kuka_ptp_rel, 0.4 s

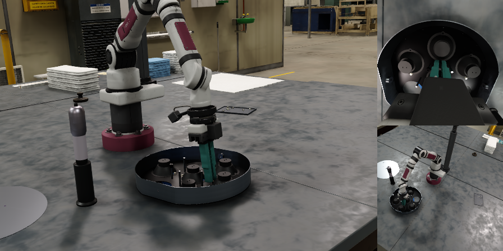R joints 9 46 97 -4 35 -33, 449 -59 27, 11 2 -99, 20 -98 0, 6. Camera 1169 -741 435, -73 63 -27, 66 75 -5

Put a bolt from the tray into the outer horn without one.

PTP_REL {A1 0.01, A2 0.63, A3 -0.06, A4 0.26, A5 -0.66, A6 0.08}
GRIP(3.8)
